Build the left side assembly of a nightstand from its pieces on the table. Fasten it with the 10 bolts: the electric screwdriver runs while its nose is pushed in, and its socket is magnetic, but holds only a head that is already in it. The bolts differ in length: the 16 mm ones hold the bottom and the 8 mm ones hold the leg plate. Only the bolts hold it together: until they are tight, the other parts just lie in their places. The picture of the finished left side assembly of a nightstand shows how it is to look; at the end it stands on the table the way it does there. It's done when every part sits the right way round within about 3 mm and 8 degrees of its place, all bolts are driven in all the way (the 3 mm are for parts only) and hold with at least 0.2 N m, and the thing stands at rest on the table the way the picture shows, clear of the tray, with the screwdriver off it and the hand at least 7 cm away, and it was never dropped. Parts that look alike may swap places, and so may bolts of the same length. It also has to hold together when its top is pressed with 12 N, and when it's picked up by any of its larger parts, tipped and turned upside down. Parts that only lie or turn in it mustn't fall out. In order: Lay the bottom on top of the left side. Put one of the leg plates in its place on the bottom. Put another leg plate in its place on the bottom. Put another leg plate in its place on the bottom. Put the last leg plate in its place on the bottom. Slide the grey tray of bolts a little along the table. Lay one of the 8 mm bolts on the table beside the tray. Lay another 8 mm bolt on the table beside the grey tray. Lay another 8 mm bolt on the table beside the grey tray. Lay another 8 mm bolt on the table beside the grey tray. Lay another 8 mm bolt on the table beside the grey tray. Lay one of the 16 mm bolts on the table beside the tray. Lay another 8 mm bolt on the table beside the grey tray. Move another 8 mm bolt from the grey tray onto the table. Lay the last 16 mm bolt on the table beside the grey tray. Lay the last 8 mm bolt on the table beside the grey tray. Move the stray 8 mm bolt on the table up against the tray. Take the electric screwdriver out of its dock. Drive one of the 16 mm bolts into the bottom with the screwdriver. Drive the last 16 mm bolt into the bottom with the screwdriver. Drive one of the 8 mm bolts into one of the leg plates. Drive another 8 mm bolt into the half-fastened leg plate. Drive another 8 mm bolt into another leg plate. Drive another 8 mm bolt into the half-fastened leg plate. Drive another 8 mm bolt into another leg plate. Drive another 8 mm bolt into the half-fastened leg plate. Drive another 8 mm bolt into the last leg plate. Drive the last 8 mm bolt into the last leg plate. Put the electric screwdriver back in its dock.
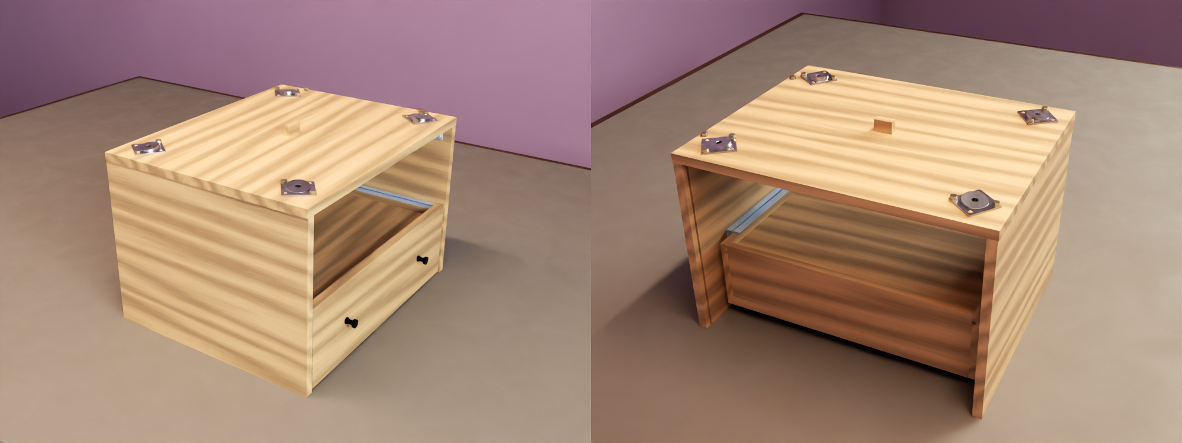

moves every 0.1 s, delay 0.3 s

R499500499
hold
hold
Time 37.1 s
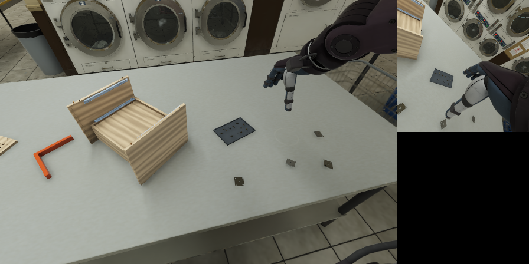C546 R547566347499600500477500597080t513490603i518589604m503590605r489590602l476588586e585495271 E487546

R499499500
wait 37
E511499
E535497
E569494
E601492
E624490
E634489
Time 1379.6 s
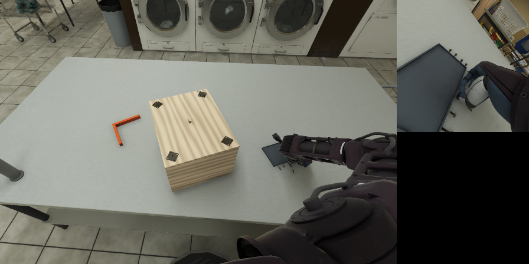C551 R597669348500600500595500530000t515533590i516545592m505537556r492535550l482534545e592576296 E474551

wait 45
R499498499
R500494499
R500491498t500498500i499503500m500500501r500500501l500500501
R500490493m500500504r500499502l500499502
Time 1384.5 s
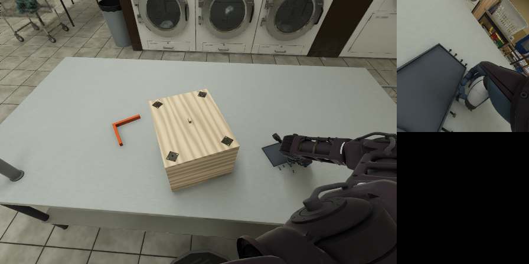C551 R597669348500600500595500530000t514531590i516548592m505537556r492535550l482534545e592576296 E474551

R499491488m500500505r500498503l500499503
R499495483m500500504
R499497481r500500502l501499502
R499498480m500500502r500500502l501499502
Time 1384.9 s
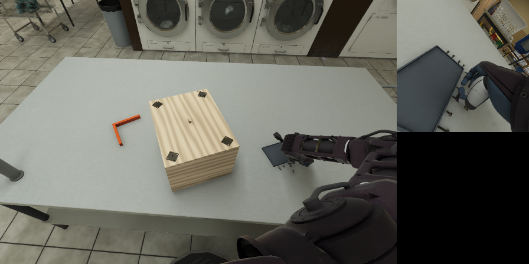C551 R597666347500600500595500530001t514530590i515550592m505536557r492534550l482534546e594573295 E474551

R499498479l500500501
R500497479r500500501l500500501
R499498481r500501501
Rl500500501
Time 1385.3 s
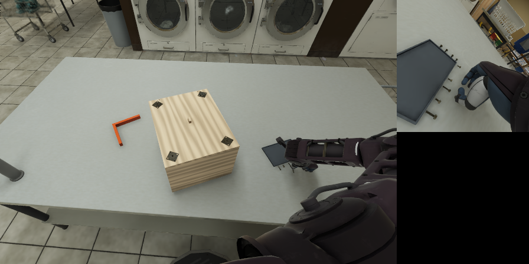C551 R597664340500600501595500530002t514529590i515551592m505536561r492533553l482533549e597569294 E474551

R499499497
hold
hold
hold
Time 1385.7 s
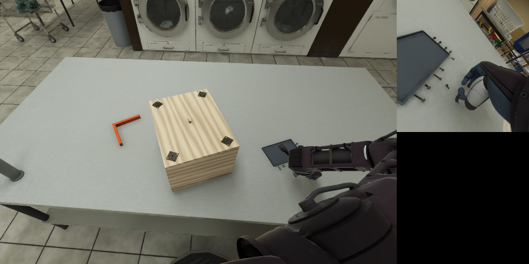C551 R597664333500600501595500530002t514529590i515551592m506536562r492534555l482533550e598566292 E474551

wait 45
R498500501501505499500t500499500
R495501505501514499500
R492503507500520500500t500498500i500501500
R491503507500521500500
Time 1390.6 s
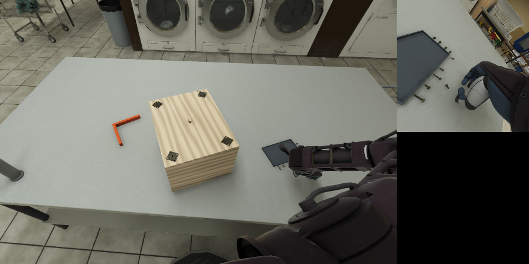C551 R597664333500600500595500530002t514529590i515551592m506536562r492534555l482533550e598565292 E474551

R493504506500517500500
R496506505
R498506503
R499503501500500499500
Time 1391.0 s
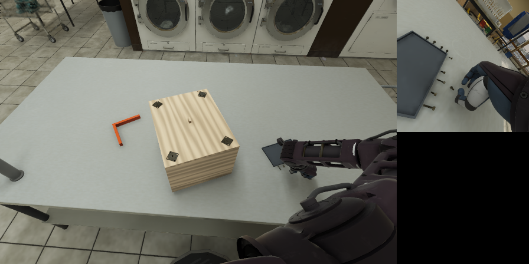C551 R595665335500600501600500506004t514527590i515551592m505536562r492534555l482533550e596571294 E474551

hold
hold
hold
hold
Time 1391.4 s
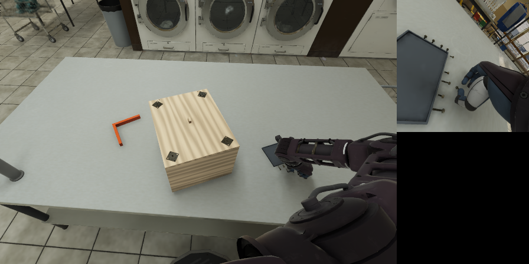C551 R594667337501600501600499498004t514527590i515552592m505536562r492534555l482533550e593575295 E474551

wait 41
R499500503
R499501506
R499502505
R500502503
R502502500
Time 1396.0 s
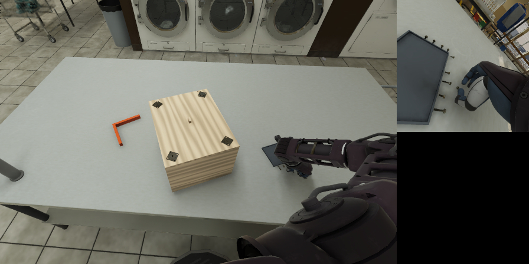C551 R594667338501600501600499498004t514527590i515552592m505536562r492534555l482533550e593575295 E474551

R503501497
R505500496
R505499496
R505499496
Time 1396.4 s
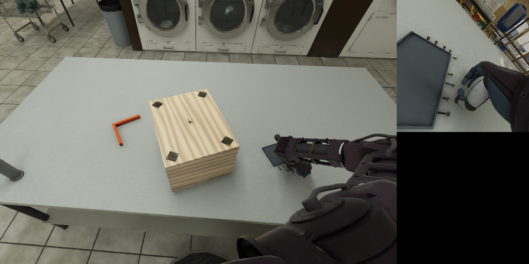C551 R595668339501600501600499498004t514527590i515552592m505536562r492534555l482533550e592577295 E474551

R505500496
R505500497
R505499497
R503496497
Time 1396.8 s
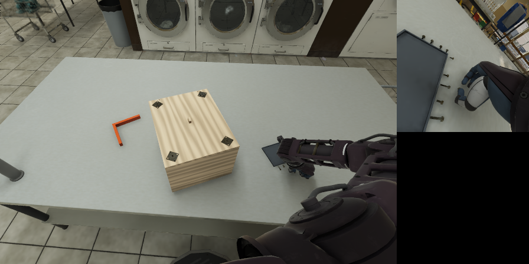C551 R597668337501600501600499498004t514527590i515552592m505536562r492534555l482533550e593575295 E474551

R500494497t500501500i500499500
R496492494
R494492491
R496495493t500501500
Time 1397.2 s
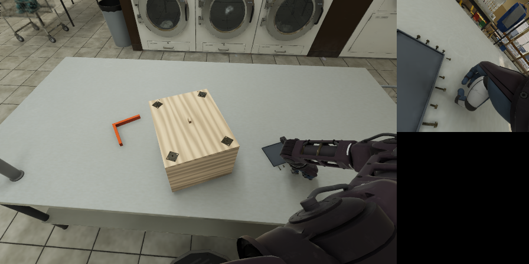C551 R599667336501600501600499498004t514527590i515552592m505536562r492534555l482533550e594574294 E474551

R498498497
hold
hold
hold
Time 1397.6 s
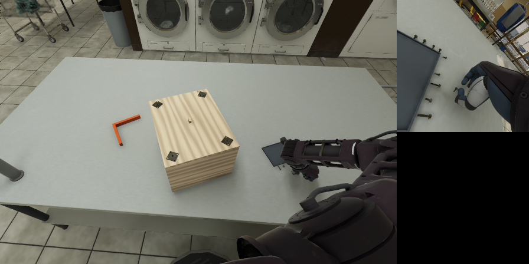C551 R598665333501600501600499499003t514528590i515551592m505536562r492534555l482533550e596571294 E474551

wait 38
R499500499500497501500
R500500500500486501500
R501499500500476500500
R500499500500471500500
R500499499500470500500
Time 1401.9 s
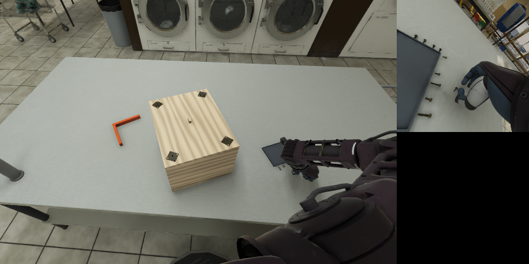C551 R597665333500600501600500500002t514528591i515551592m505536562r492534555l482533550e596571293 E474551

R501499500500471500500
R501499500500471500500
R501499500500471500500
R501500500500471500500
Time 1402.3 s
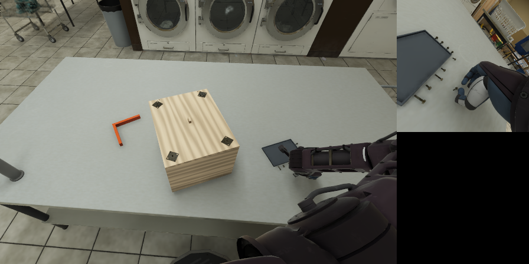C551 R598665333500600501593500538002t514528591i515551592m505536562r492534555l482533550e598566292 E474551

R500500500501471500500
R500499500501471500500
R501498501500471501500
R500500501500474501500
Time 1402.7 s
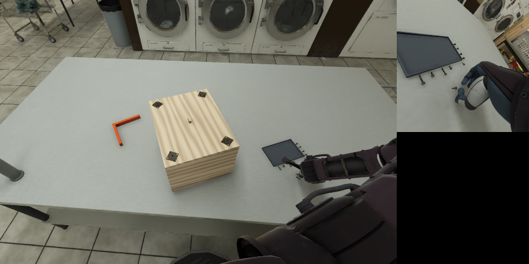C551 R598665333500600500569500573002t514528591i515551592m505536562r492534555l482533550e600561291 E474551

R499504500500480500500
R497507500500488500500
R498504500500494500500
hold
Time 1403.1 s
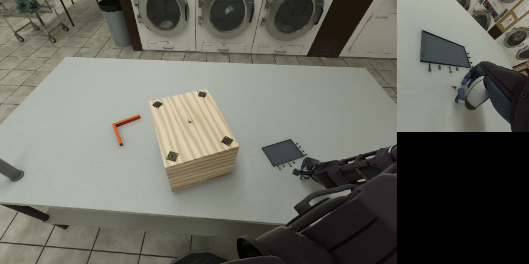C551 R598665334499600500534500594002t514528591i515551592m505536562r492534555l482533550e601558290 E474551

hold
hold
hold
hold
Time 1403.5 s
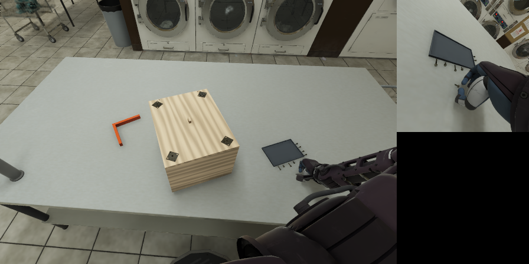C551 R598667333499600500522500598002t514528591i515551592m505536562r492534555l482533550e601560289 E474551

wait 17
R498500500
R496500501
R495501502
R495501501500499500500
R496501501
R497502500
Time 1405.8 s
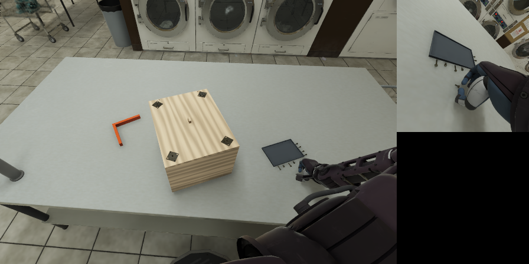C551 R597667334499600500522500597002t514528591i515551592m505536562r492534555l482533550e601560289 E474551

R498502500
R499502500
R499502501
R499502501
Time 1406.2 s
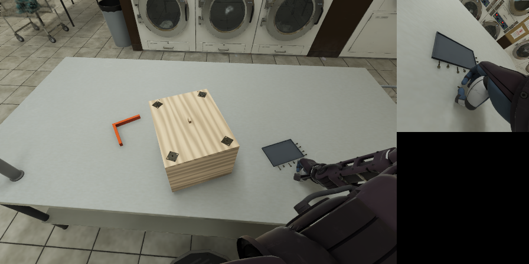C551 R596668334499600500522500598002t514528591i515551592m505536562r492534555l482533550e601561289 E474551

R499502500
R499503500
R499503500
R499499500
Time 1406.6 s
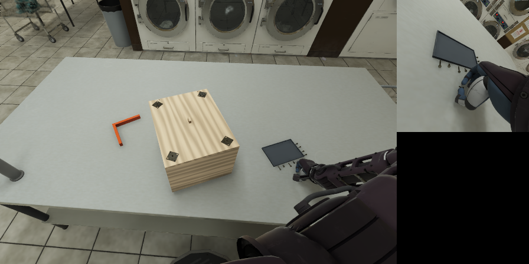C551 R596669334499600500522500598002t514528591i515551592m505536562r492534555l482533550e601562289 E474551

hold
hold
hold
hold
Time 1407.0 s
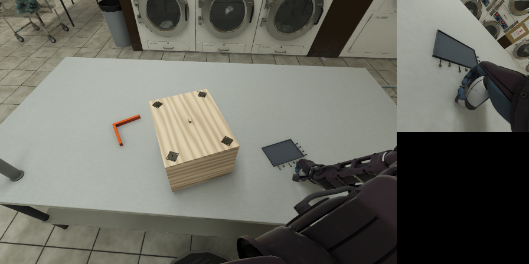C551 R596670334499600500522500598002t514528590i515551592m505536562r492534555l482533550e601563289 E474551

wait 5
R499500499500499499500
R500501499t500504500i501495500
R500501499500499500500
Rt500504500i500495500
R499500500t500499500i500495500
Rt500500499i500499499
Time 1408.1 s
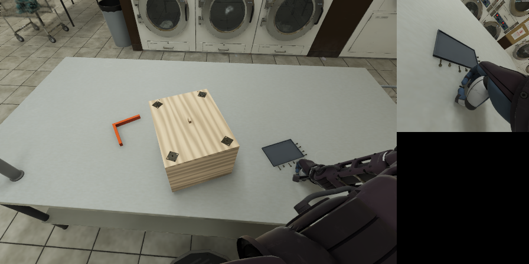C551 R596670334500600500521500598001t514529591i515550592m505536562r492534555l482533550e601563289 E474551

Rt501503498i501498498m500500498r500500498l500500498
Ri501498498m500500497l501500498
Rr500500497
R499500500m500500497l501500498
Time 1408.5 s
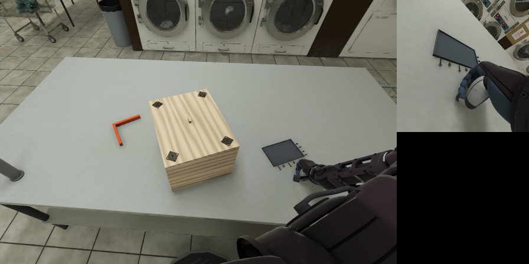C551 R596670334499600500520500598000t514531590i516544591m506536562r492534555l482533550e601563289 E474551

Rm500500497r500500498
Rr500500498l500500498
Rm500500498
Rm500501498r500501499l500501499
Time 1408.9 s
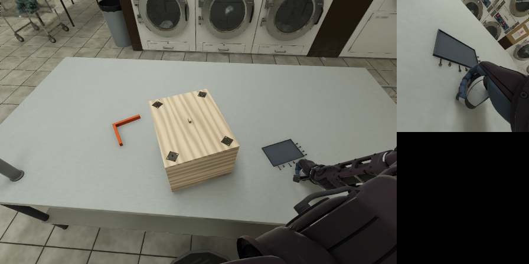C551 R596670334499600500520500598000t515533589i517544591m506536559r492534552l483533548e601563289 E474551

Rl500501499
hold
R499498500t500501500i500499500
R499496500t500499500i500501500m500499501r500499500l500499501
R499493500t500497500i500502500
R499492499i500503500
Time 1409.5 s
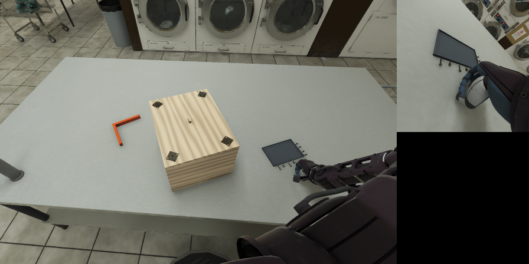C551 R596670334499600500520500598000t515533589i517544591m506537555r492534550l482534545e601563289 E474551

R499493499i499504500m500500502r500500502l500500501
Rt500498501i499504501m500500504l500500501
Rm500500505r500500502l500500501
Rr500500502l500500501
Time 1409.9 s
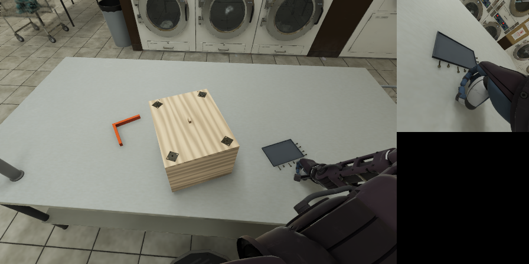C551 R596668334499600500520500598000t515531590i517546591m506536556r492534550l482533546e601561289 E474551

Rl500500501
Rm500500501r499500503l500500503
hold
hold
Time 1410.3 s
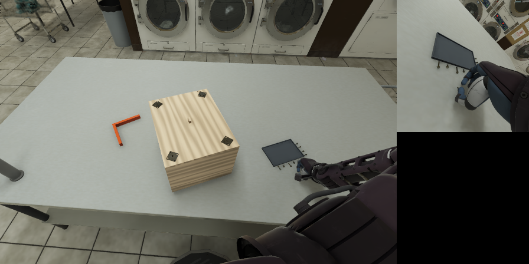C551 R596667334499600500520500598001t515529590i516550592m506536561r492533553l482533547e601560289 E474551

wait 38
R500500500
R504500500
R505500499
R503500499
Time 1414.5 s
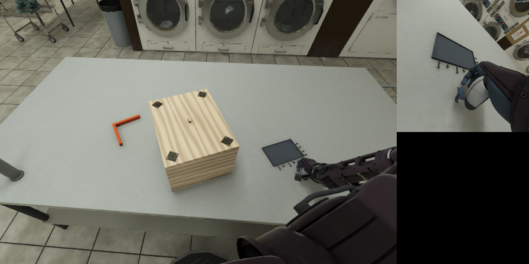C551 R596667334499600500520500598002t515529591i516550592m506536562r491534556l482533550e601560289 E474551

hold
hold
hold
hold
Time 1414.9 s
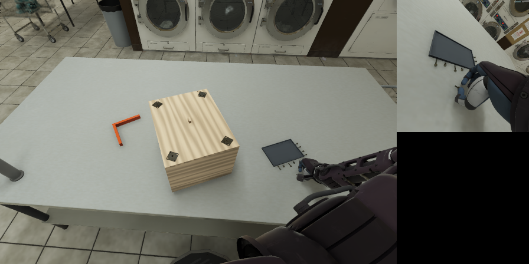C551 R598667334499600500520500598002t515529591i516550592m506536562r491534556l482533550e601560289 E474551

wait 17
R499500500500501500500
R497501500500502500500
R495501501
R495502501
R497502501501501499500
R499503500
R499503500500500500500
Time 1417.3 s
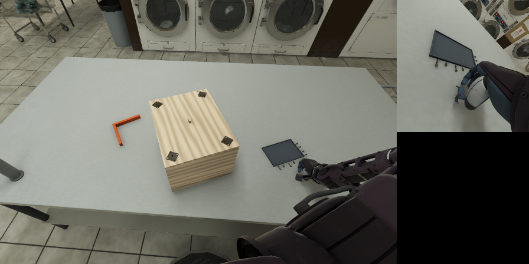C551 R597668334499600500522500598002t515529591i516550592m506536562r491534556l482533550e601561289 E474551

R499503500
R499502500
R499502500
R499502500
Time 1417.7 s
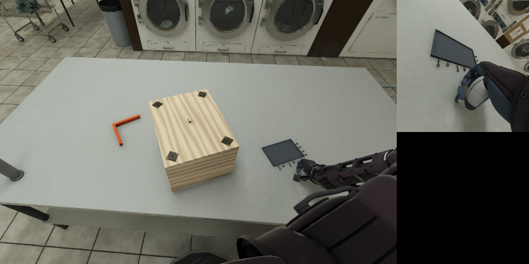C551 R597669334500600501523499597002t515529591i516550592m506536562r491534556l482533550e601562289 E474551

R499499500i499501500
Rt499500500
hold
hold
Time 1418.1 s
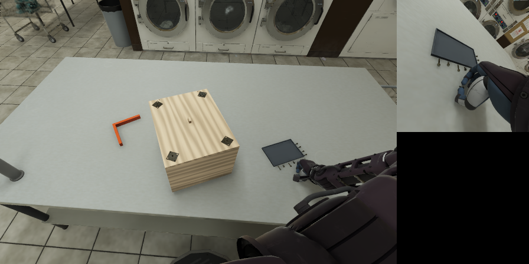C551 R597670334499600501523499597001t515529590i516550591m506536562r491534556l482533550e601563289 E474551

hold
hold
hold
hold
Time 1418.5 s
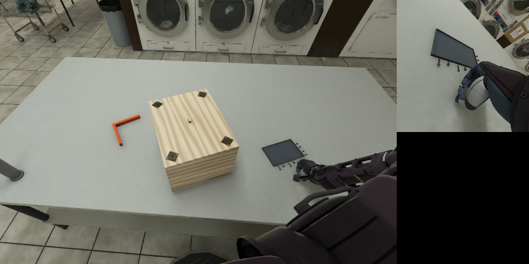C551 R597670334499600501523500597002t514529590i515551591m506536562r491534556l482533550e601563289 E474551

R499500499
R498500498t500503500i500497500
Rt500505500i500496500
Ri500496500
R499500500t500504500i500495500
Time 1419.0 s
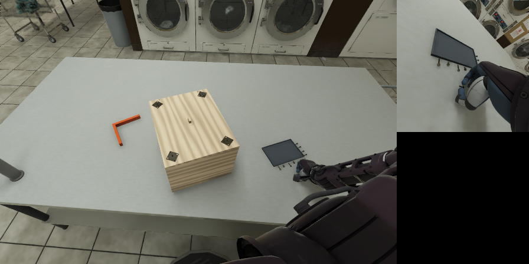C551 R597670334499600501523499597002t514529590i515551591m506536562r491534556l482533550e601563289 E474551

hold
R499501500t500499500i500499500
Rt501502498i501498498m500500499r500500499l501500499
Rm500500497r500500497l501500498
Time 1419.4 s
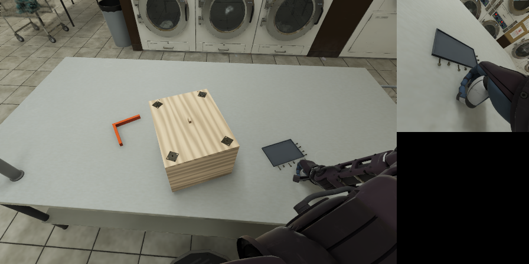C551 R597670334499600501523499597000t514534591i516546592m506536562r491534556l482533550e601563289 E474551

R499500500t501503498i500497499
Ri500498500m500500497l500500498
Rm500500497r500500498l500500498
Rr500500498
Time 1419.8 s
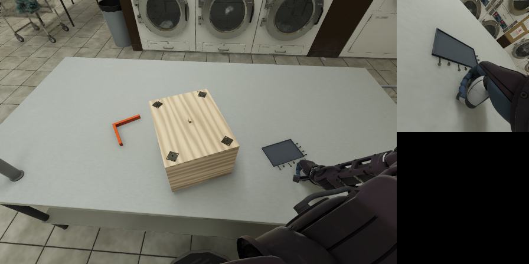C551 R597670334499600501523499597000t515534590i516545590m506536560r491534554l482533549e601563289 E474551

Rm500500498r500500498l501501498
Ri500498499m500501498r500501498
Rl500501499
hold
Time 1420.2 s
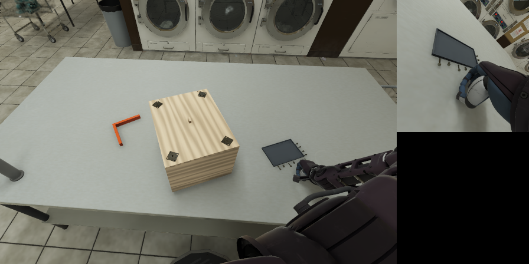C551 R597670334499600501522499597000t515534590i516545591m506536557r491533552l482533547e601563289 E474551

Rr500501499
hold
Re502503496
hold
R500497498
